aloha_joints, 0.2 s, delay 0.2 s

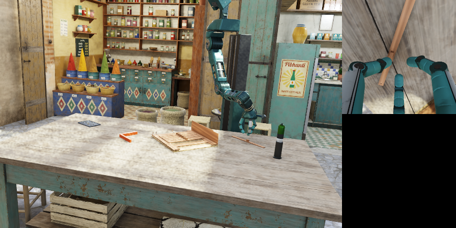R joints -99 24 70 40 -98 87, -58 404 72, 0 -1 -100, 96 29 0, 34, tips 0 -25 152, 22 13 152, -22 13 152. Torso joints 745. Base. Camera 796 2104 605, -19 -95 -23, -98 18 5
[-1.734, 0.413, 1.223, 0.699, -1.710, 1.521, 0.23, 0.000, -0.025, 0.152, 0.022, 0.013, 0.152, -0.022, 0.013, 0.152, 0.745, 0.000, 0.000, 0.000]

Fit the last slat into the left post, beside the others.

[-1.802, 0.413, 1.209, 0.688, -1.754, 1.431, 0.23, 0.000, -0.025, 0.152, 0.022, 0.013, 0.152, -0.022, 0.013, 0.152, 0.745, 0.000, 0.000, 0.000]
